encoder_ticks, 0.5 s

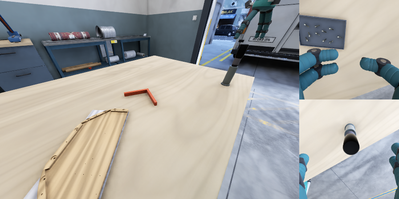R joints 70 110 -91 45 123 -84 69, 221 -796 262, 0 0 -100, -50 -87 0, 126, tips 0 -75 146, 12 74 147, -12 74 146. L joints 41 69 -28 119 78 -101 107, 380 310 150, 0 0 -100, -54 -84 0, 30, tips 0 24 130, 12 -23 131, -12 -23 131. Torso joints 482. Base. Head -46 36. Camera 169 -63 293, 56 -58 -59, -72 -70 0
2839,3294,1013,2563,3453,1096,2833,126,0,-75,146,12,74,147,-12,74,146,2519,2828,1724,3399,2935,900,3270,30,0,24,130,12,-23,131,-12,-23,131,482,0,0,2048,1525,2458

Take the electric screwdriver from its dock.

2812,3288,993,2574,3487,1132,2828,107,0,-61,146,12,60,147,-12,59,147,2519,2828,1724,3399,2935,899,3270,30,0,24,130,12,-23,131,-12,-23,131,482,0,0,2048,1527,2458
